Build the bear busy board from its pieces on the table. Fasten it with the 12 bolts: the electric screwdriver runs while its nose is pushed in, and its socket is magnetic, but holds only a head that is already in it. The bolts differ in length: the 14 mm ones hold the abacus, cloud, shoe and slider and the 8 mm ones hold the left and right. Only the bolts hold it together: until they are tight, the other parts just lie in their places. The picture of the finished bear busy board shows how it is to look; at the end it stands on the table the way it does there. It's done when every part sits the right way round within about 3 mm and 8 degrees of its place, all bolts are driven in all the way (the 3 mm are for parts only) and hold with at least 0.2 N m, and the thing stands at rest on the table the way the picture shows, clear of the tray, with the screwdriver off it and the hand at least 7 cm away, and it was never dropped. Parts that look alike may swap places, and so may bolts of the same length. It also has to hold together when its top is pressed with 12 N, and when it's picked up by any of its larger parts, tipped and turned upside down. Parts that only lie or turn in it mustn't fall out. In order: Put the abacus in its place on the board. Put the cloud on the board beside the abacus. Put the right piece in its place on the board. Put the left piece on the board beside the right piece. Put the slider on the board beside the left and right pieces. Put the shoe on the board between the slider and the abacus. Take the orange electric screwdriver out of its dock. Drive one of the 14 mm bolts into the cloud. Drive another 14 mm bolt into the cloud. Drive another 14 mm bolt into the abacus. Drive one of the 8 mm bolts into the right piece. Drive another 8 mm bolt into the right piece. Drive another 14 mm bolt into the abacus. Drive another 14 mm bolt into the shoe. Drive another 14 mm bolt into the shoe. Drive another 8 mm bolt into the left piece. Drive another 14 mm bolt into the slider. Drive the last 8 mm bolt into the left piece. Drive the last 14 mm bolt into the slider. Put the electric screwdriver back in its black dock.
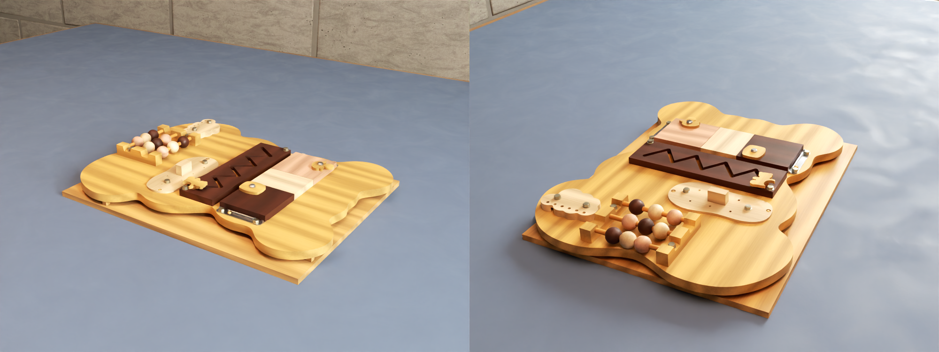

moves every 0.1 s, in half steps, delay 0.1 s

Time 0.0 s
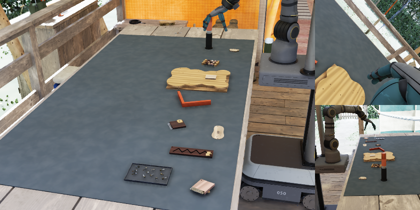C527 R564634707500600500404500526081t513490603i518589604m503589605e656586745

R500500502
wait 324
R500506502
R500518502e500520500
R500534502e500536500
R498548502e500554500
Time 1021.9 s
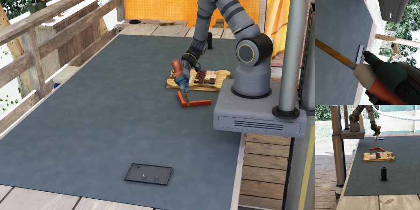C527 R508667622423562483517494402000t558579566i517526567m504521556e552570620

R461502387
R463502386498494500500
R465500384500494502500
R468498383499492504500
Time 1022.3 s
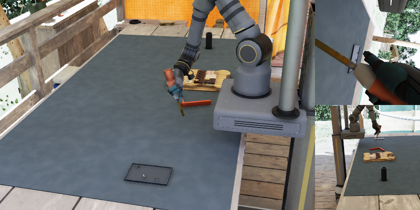C527 R501668601425563480520493402000t558579566i517526567m504521556e550567613

R469496385499492506500
R471496385500492510500
R475496386499492512500
R478496385501492515500e480502461
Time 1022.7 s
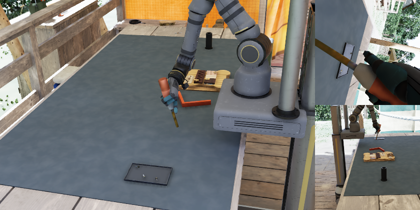C527 R495668579423559476525494403000t558579566i517526567m504521556e547566606

R480498383501492516500
R482500382502490519500
R482504384502490521500
R484508386504490521500
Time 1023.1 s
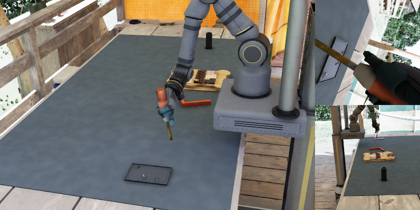C527 R491668558419551472531498405000t558579566i517526567m504521556e543567600

R486512395504492521500
R489514410502492519500
R493512439501494513500
R494506470
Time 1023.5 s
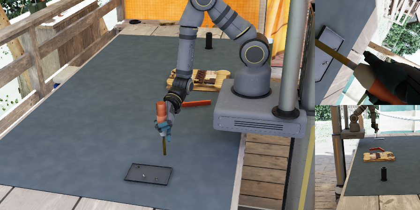C527 R488670539415541469536504407000t558579566i517526567m504521556e536572594

R498500491
hold
R500498502500500500500
hold
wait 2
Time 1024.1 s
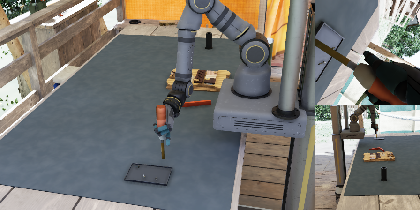C527 R488671537414540468537505407000t558579566i517526567m504521556e534574592

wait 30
R494498501
R470500496
R444502492
R429504489
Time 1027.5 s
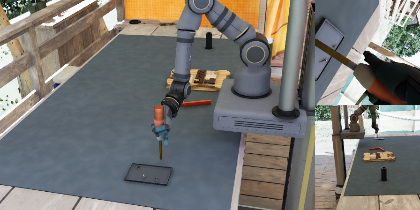C527 R485671536414540468537505407000t558579566i517526567m504521556e533574592

R425504488
R427504486
R435506486
R455508490
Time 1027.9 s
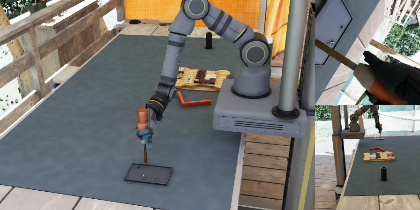C527 R471673534414540468537505407000t558579566i517526567m504521556e530579592

R473510494e488518489
R488510499
R498510500
R502506502
